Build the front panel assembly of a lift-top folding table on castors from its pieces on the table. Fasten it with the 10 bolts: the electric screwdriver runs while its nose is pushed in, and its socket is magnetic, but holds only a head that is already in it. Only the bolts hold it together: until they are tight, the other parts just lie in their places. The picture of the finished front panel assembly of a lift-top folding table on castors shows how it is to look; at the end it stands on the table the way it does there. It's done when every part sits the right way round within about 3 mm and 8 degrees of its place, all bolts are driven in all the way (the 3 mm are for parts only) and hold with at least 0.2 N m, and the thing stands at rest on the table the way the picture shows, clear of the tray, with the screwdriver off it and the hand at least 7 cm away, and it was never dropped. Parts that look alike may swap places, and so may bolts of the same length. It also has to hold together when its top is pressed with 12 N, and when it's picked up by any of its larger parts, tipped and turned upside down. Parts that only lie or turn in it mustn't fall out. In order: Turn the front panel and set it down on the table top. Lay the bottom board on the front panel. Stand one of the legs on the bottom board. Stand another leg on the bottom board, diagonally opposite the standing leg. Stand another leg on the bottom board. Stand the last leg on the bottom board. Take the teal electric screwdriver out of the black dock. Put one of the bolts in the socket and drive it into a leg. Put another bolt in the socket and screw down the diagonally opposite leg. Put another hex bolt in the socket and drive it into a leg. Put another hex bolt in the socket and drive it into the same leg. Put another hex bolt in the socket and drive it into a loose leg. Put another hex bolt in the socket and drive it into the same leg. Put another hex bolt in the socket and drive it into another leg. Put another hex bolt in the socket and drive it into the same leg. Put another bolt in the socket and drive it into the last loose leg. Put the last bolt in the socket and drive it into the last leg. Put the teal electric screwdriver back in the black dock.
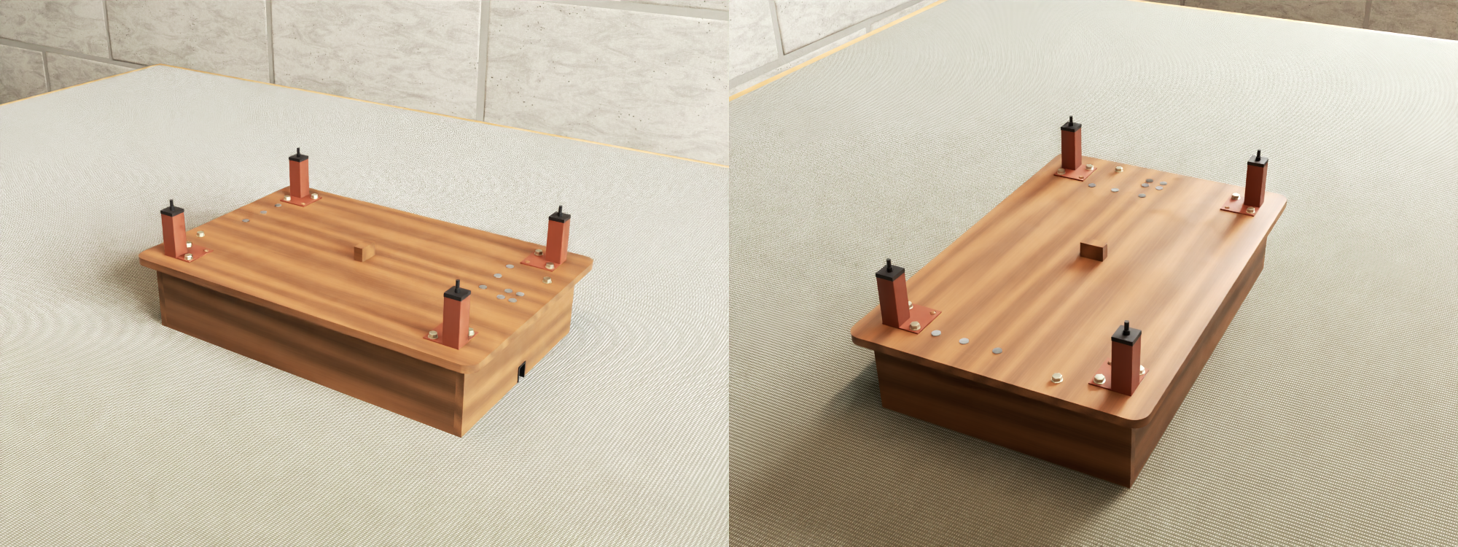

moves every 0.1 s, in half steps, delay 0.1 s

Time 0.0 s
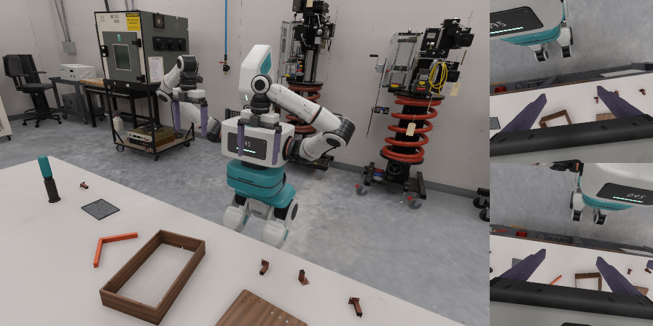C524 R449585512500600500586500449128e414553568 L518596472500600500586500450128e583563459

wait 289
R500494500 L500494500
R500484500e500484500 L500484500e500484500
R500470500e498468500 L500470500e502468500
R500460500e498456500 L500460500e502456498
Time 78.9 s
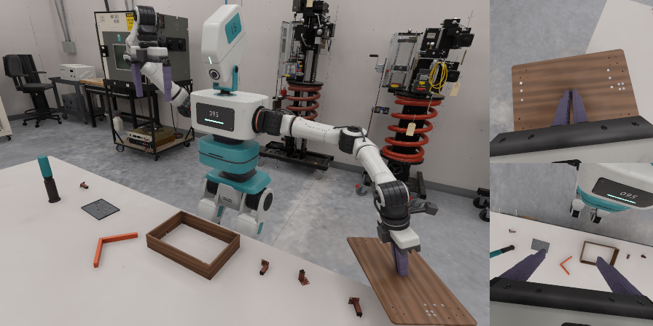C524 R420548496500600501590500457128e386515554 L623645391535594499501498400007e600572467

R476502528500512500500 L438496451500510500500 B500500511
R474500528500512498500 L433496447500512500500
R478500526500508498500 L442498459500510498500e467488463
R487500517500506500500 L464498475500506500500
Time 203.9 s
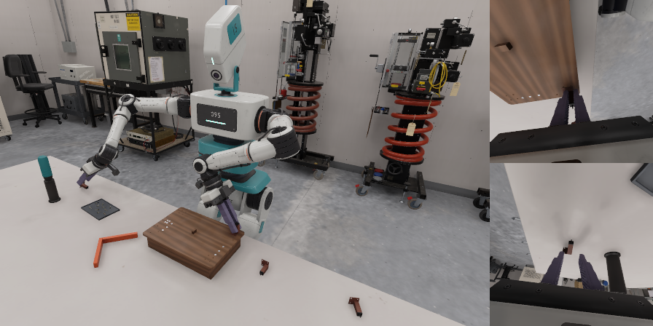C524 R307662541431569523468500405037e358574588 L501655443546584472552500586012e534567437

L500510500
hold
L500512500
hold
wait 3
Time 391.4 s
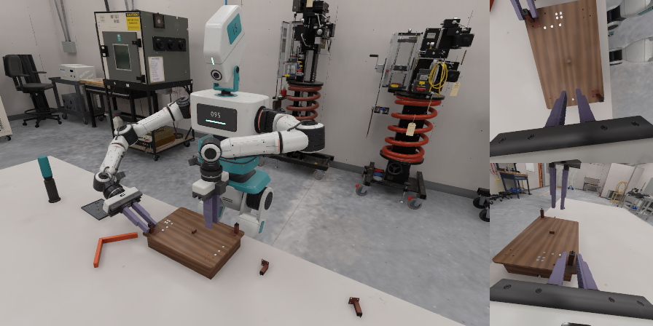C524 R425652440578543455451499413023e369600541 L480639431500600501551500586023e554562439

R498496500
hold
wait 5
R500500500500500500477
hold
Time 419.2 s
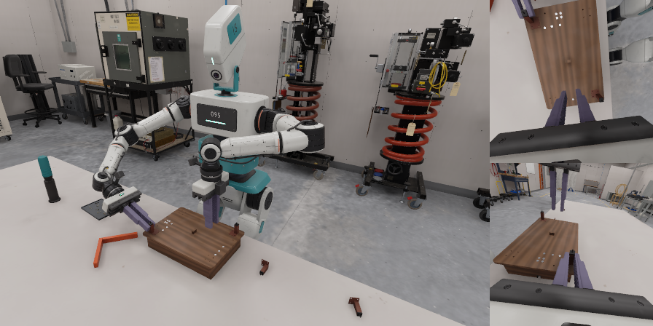C524 R425651440579542455451499413012e369601542 L480639431500600501551500586023e554562439

R500484500
R500486500
R502490500
hold
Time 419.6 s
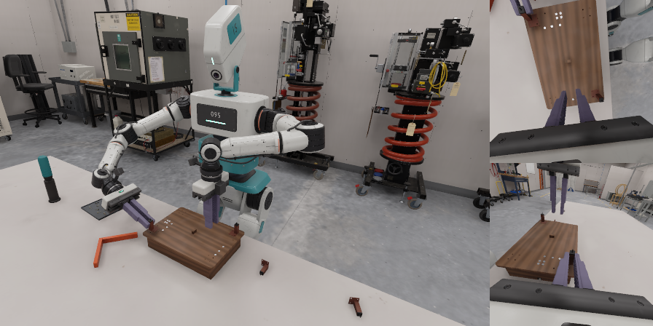C524 R425648440579542455451499413012e368599542 L480639431500600501551500586023e554562439

hold
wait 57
R500502500
R498506500500500498500
R498512500498500496500
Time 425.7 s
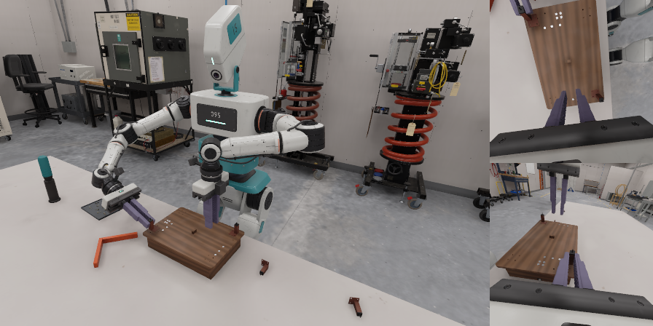C524 R425648440579542455451499413012e368599542 L480639431500600501551500586023e554562439

R500516500496500494500
R500516502
R500512500
R500508500500500498500
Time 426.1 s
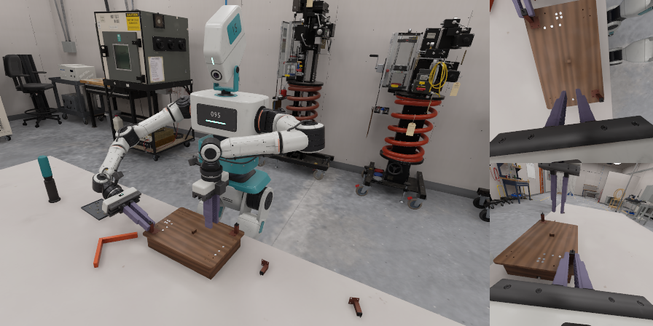C524 R425651440580539454451499413012e370603542 L480639431500600501551500586023e554562439

R500506500
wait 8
R500502500
R500500500
R500496500
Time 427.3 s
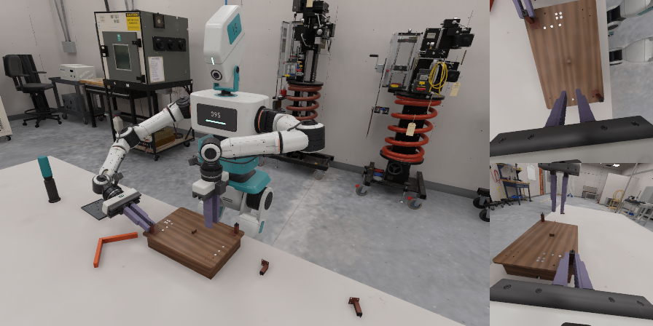C524 R425651440581538454451499413012e370603542 L480639431500600501551500586023e554562439

hold
R498502500
R498506500
R500506500
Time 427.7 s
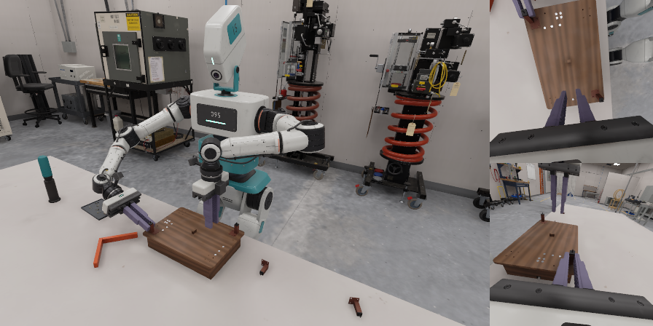C524 R425651440580538454451499413012e370603542 L480639431500600501551500586023e554562439

hold
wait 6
R502504500
R502502500
R502500500
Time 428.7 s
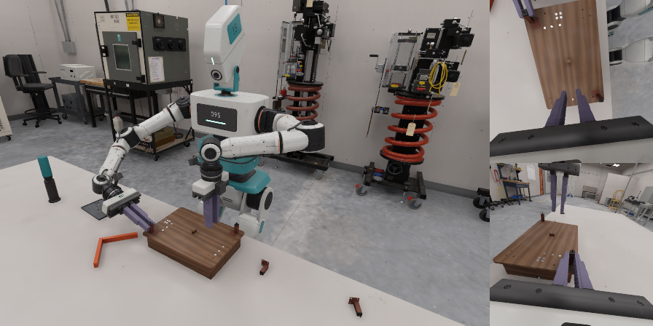C524 R425651440581537454451499413012e370604542 L480639431500600501551500586023e554562439

R500496500
R500498500
R498502500
R500506500
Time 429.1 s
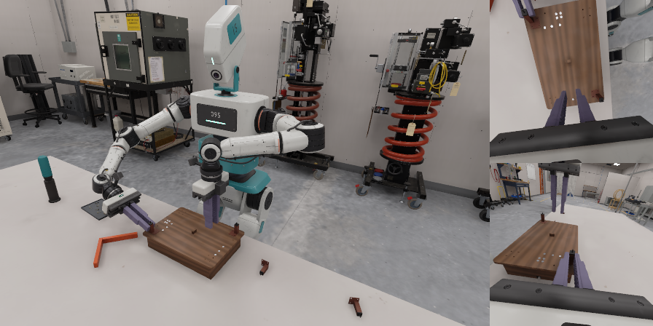C524 R425651440580538454451499413012e370603542 L480639431500600501551500586023e554562439

R500506500
hold
hold
hold
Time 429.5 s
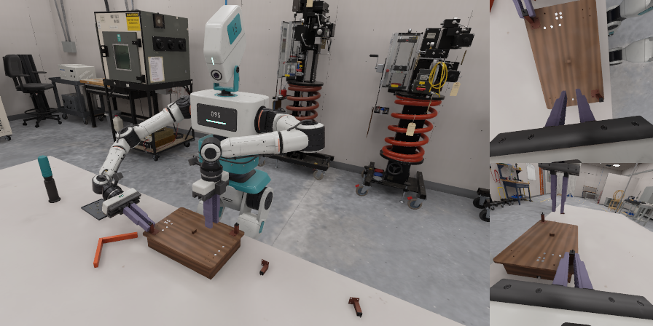C524 R425651440581537454451499413012e370604542 L480639431500600501551500586023e554562439

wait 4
R500504500
R500502500
R500500500
R500498500
hold
R500502500
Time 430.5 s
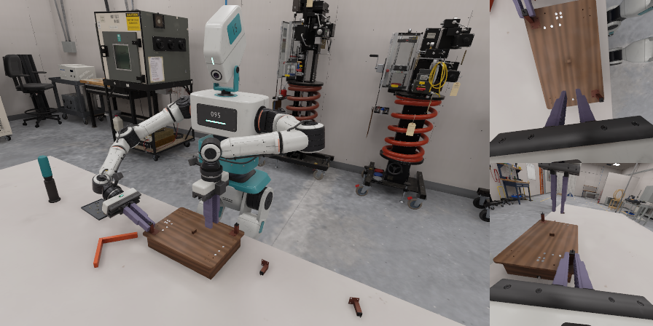C524 R425651440580538454451499413012e370603542 L480639431500600501551500586023e554562439

R500506500
R500506500
hold
hold
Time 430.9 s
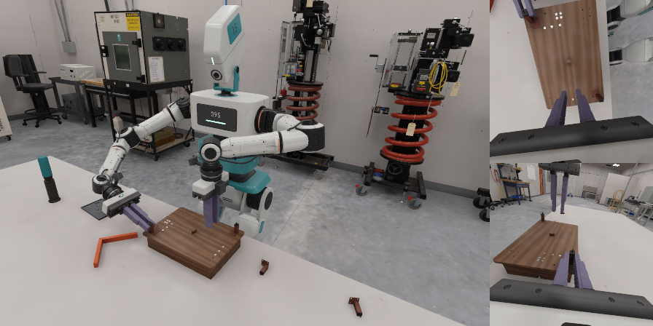C524 R425651440581537454451499413012e370604542 L480639431500600501551500586023e554562439

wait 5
R500504500
R500502500
R500498500
hold
R502498500
R502502502
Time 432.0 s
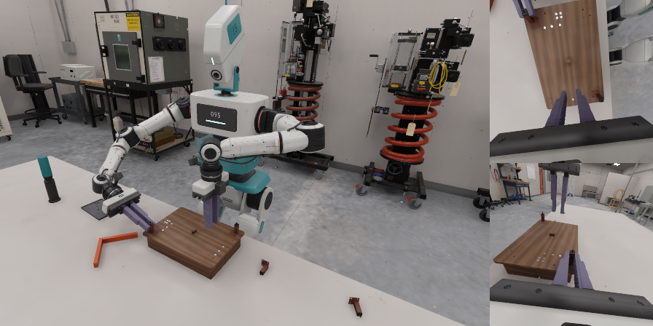C524 R425651440580538454451499413012e370603542 L480639431500600501551500586023e554562439

R500506502
R500506500
R500506500
hold
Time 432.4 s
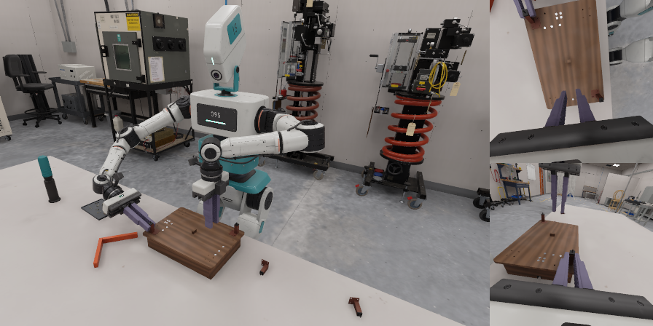C524 R425651440581537454451499413012e370604543 L480639431500600501551500586023e554562439

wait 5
R500504500
R500502500
R500498500
hold
R500500500
R498504500
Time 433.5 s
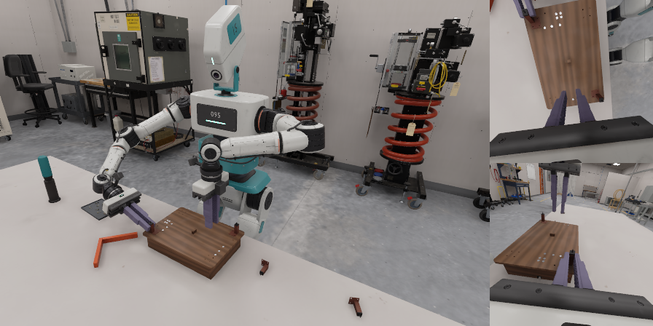C524 R425651440580538454451499413012e370603543 L480639431500600501551500586023e554562439

hold
R500504500
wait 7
R500502500
R500500500
R500498500
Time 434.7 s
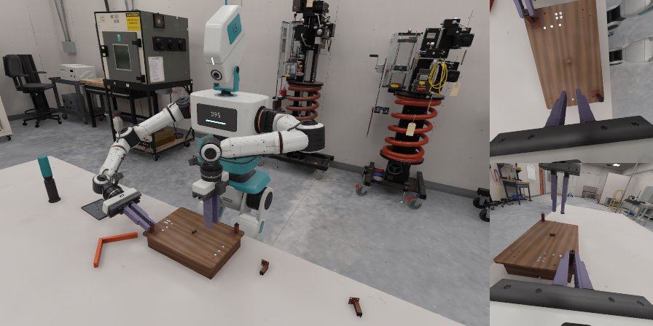C524 R425651440580538454451499413012e370604543 L480639431500600501551500586023e554562439

R498498500
R498500500
R498502500
R500504500
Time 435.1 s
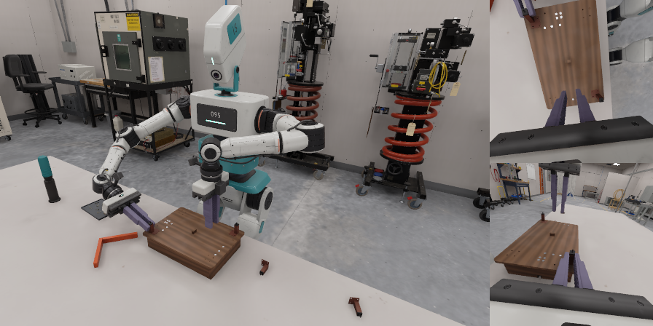C524 R424652440580538454451499413012e370603543 L480639431500600501551500586023e554562439

R500504498
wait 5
R502504500500500500515
R502504500500500500511
hold
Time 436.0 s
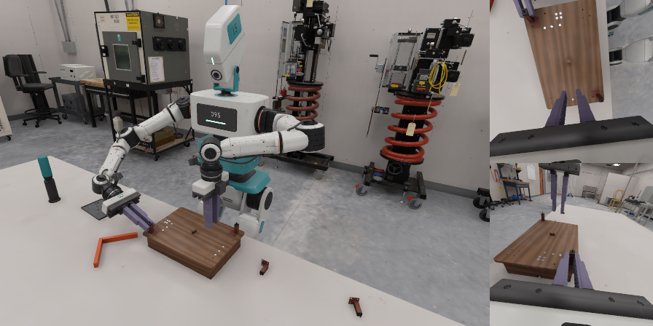C524 R424652440581538454451499413012e370604543 L480639431500600501551500586023e554562439

hold
hold
hold
R500498500
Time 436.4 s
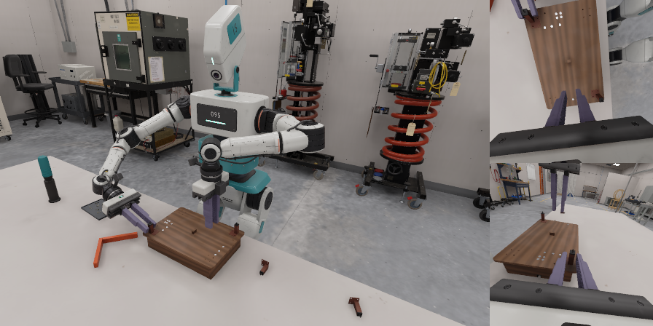C524 R424652440581538454451499413023e370604542 L480639431500600501551500586023e554562439

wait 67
R500500500500500500477
hold
hold
hold
hold
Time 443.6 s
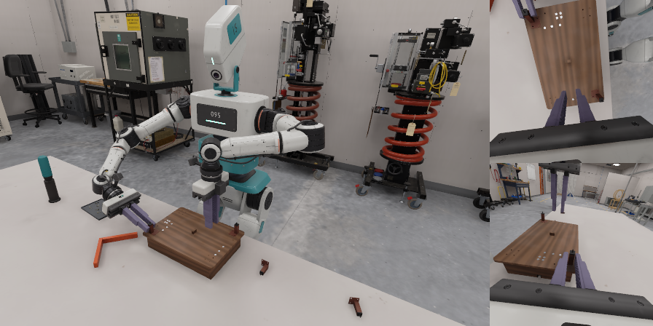C524 R424652440581538454451499413012e370604543 L480639431500600501551500586023e554562439

hold
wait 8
R500496500e496490498
R500492500
R498486500
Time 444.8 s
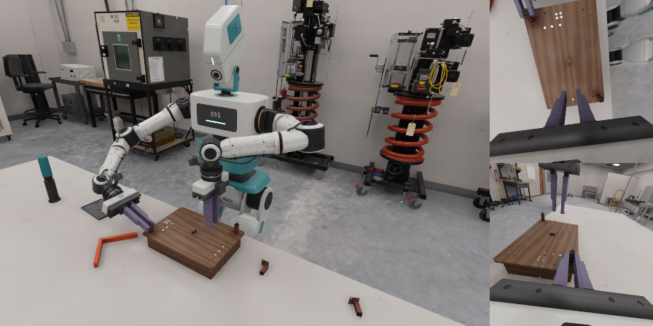C524 R424651440581538454451499413012e370603542 L480639431500600501551500586023e554562439

R498484502
R500486500
R500490500
hold
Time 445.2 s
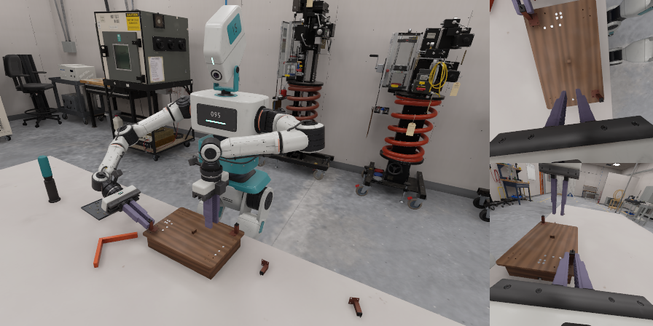C524 R424649440580538454451499413012e369601543 L480639431500600501551500586023e554562439

R500498500
hold
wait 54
R500502498
R502506498500500502500
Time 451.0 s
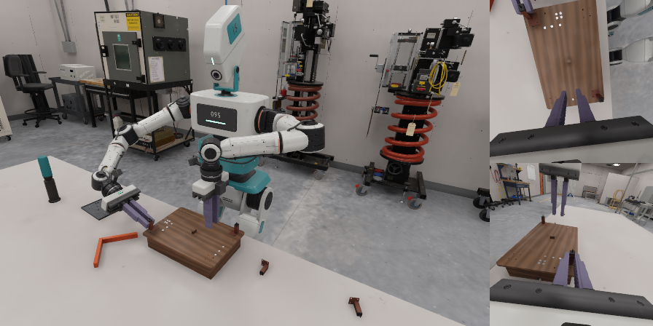C524 R424648440581538454451499413012e369601543 L480639431500600501551500586023e554562439

R504512498
R504516498498500500500
R502514498498500500500
R500508498
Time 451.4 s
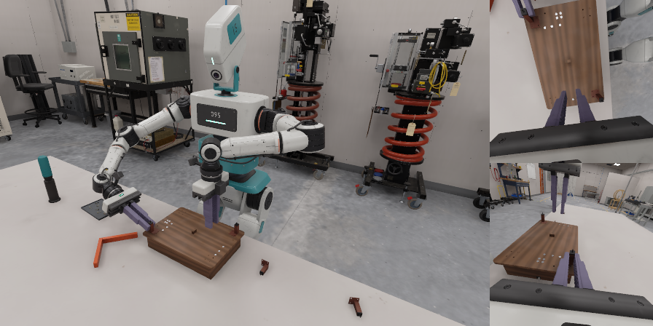C524 R425651440580538454451498413012e370602542 L480639431500600501551500586023e554562439

R500506500
hold
R500504502
hold
hold
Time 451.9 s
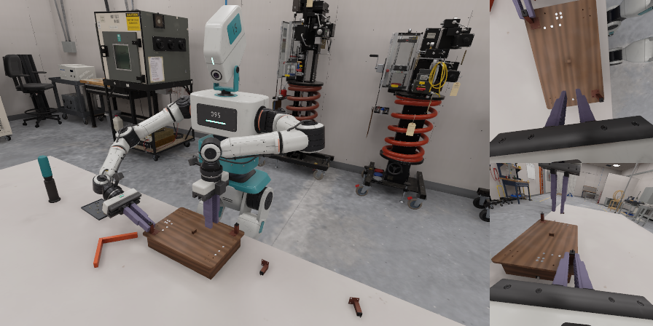C524 R425652439580538454451498413012e370603542 L480639431500600501551500586023e554562439

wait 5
R500502502
R500498502
R500496500
R500498500
R502504500
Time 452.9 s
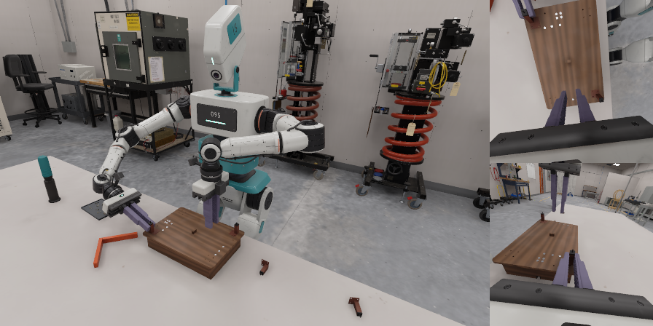C524 R425651440580538454451498413012e370603542 L480639431500600501551500586023e554562439

R502506500
R500506500
hold
hold
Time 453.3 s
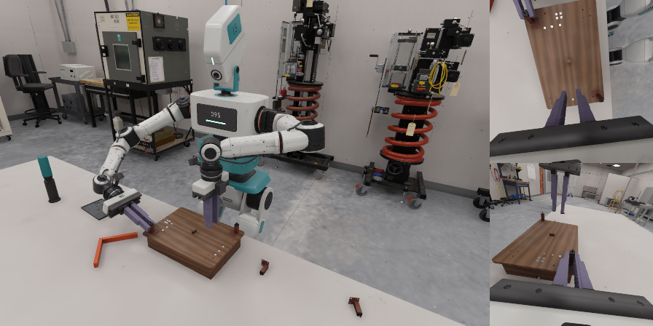C524 R425652440580537454451498413012e370603542 L480639431500600501551500586023e554562439

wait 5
R500504500
R500502500
R500498500
R500496500
R498498500
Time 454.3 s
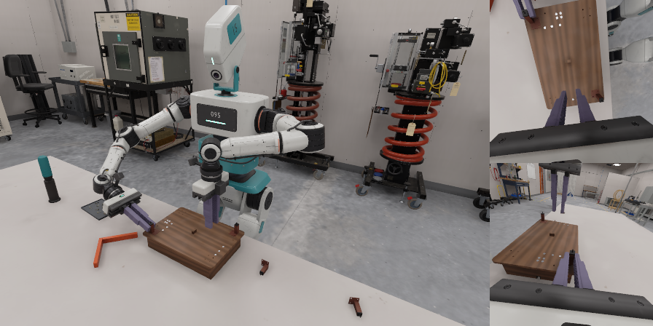C524 R425651440580538454451498413012e370603542 L480639431500600501551500586023e554562439

R498502500
R498504500
R500504500
hold
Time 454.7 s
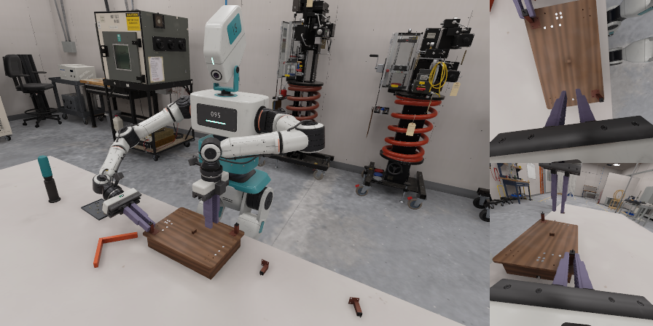C524 R425652440580538454451498413012e370603542 L480639431500600501551500586023e554562439

R500504500
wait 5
R500502500
R502500500
R502498502
R502496502
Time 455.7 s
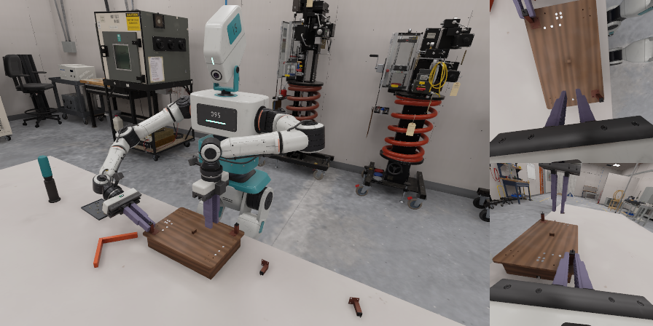C524 R425652440580538454451498413012e370603542 L480639431500600501551500586023e554562439

R500498500
R500504500
R500506500
R500506500
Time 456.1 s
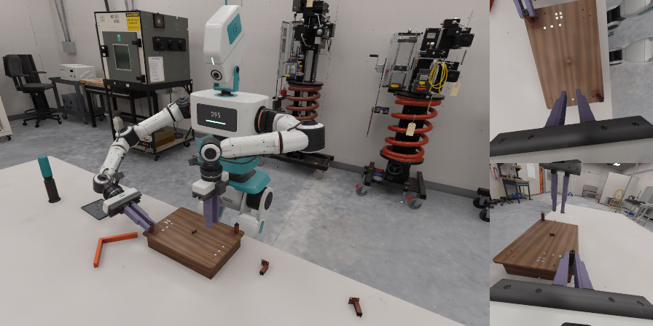C524 R425652440580538454451498413012e370603543 L480639431500600501551500586023e554562439

hold
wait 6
R500504500
R500500500
R500498500
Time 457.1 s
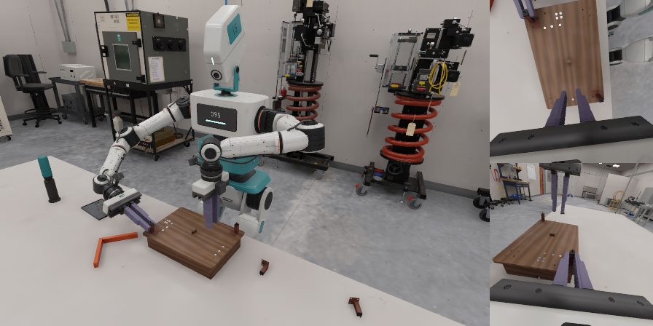C524 R425652440580537454451498413012e370603542 L480639431500600501551500586023e554562439

R498496500
R498498500
R498504500
R500506500
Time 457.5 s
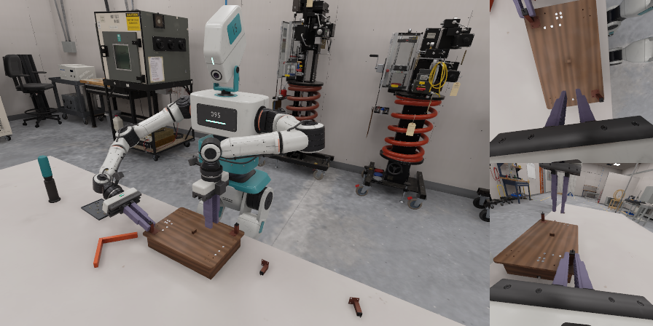C524 R425651440580538454451498413012e370603543 L480639431500600501551500586023e554562439

R500504500
hold
hold
hold
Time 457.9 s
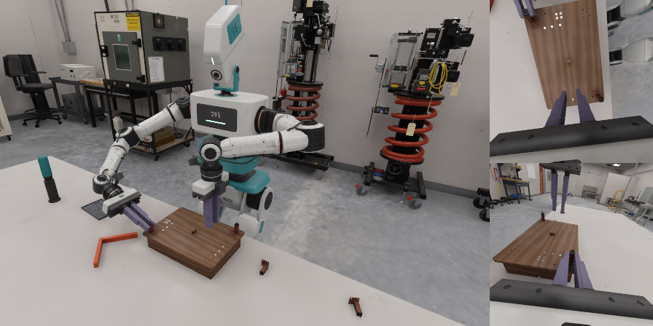C524 R425652440580538454451498413012e370603543 L480639431500600501551500586023e554562439

R502502500
hold
hold
R502502500500500500514
R502502500500500500511
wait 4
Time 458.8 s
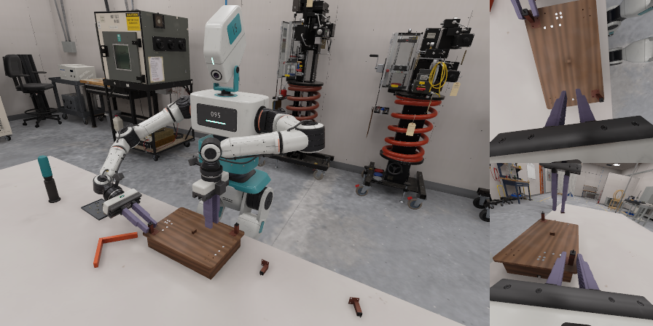C524 R425652440580538454451498413023e370603543 L480639431500600501551500586023e554562439

hold
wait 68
R498498500
hold
R498496500
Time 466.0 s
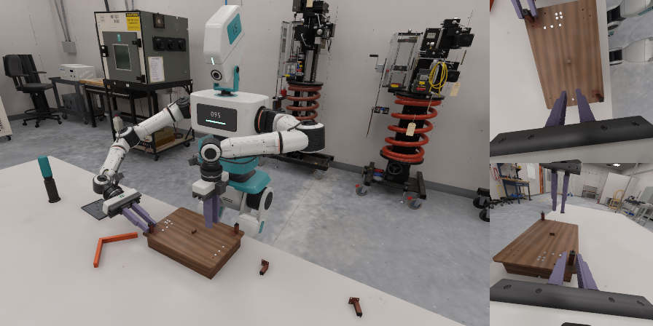C524 R425652440580538454451498413023e370603543 L480639431500600501551500586023e554562439

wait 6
R500500500500500500477
hold
hold
hold
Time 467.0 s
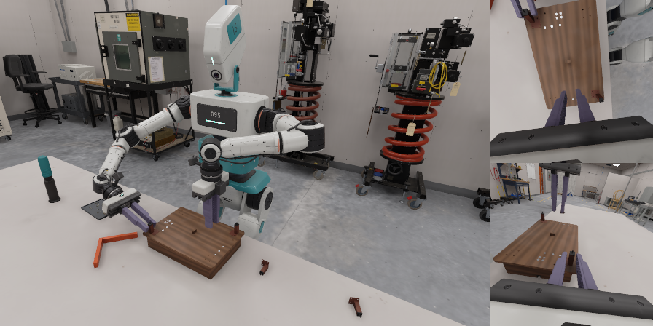C524 R424651440580538454451498413014e370603543 L480639431500600501551500586023e554562439

hold
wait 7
R500498500
R500494500
R500486500
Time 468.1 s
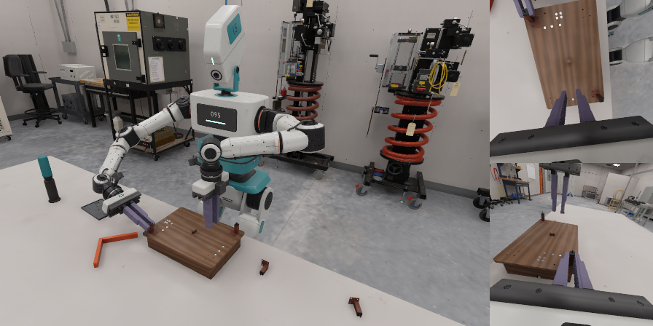C524 R424651440580538454451498413012e370603543 L480639431500600501551500586023e554562439

R500482500
R500484500
R500490498
R500494498
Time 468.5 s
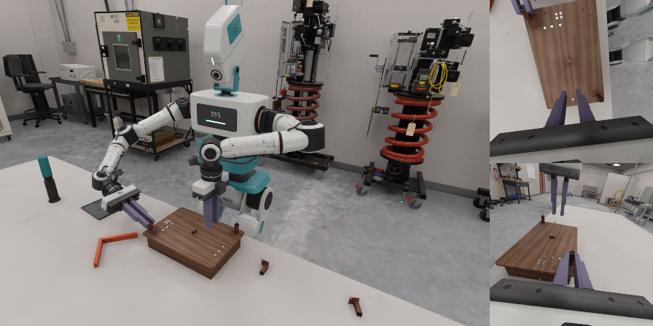C524 R424648440580538454451498413012e369601543 L480639431500600501551500586023e554562439

hold
hold
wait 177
R500506500
R500510502
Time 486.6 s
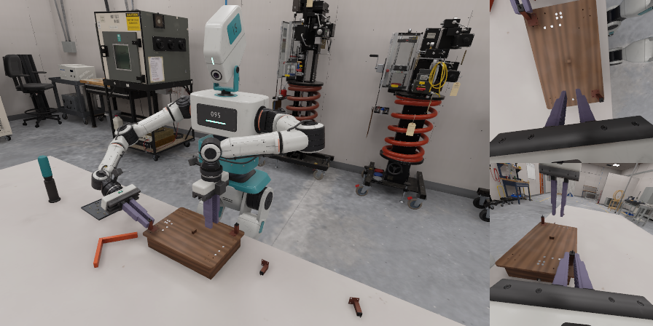C524 R424647440580538454451498413012e369601543 L480639431500600501551500586023e554562439

R502514502
R502516500
R502514500
R500508500
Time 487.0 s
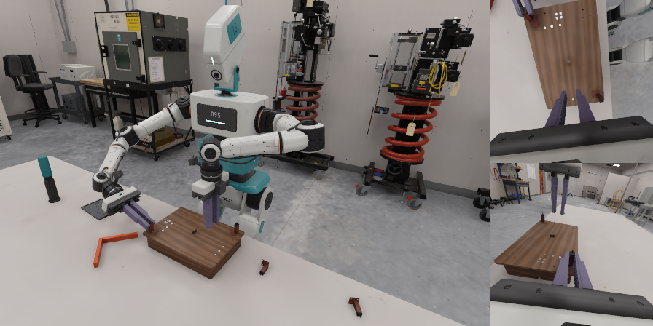C524 R425650440580538454451498413012e370603543 L480639431500600501551500586023e554562439

R498504500
R500504500
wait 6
R500502500500500500515
R500502500500500500511
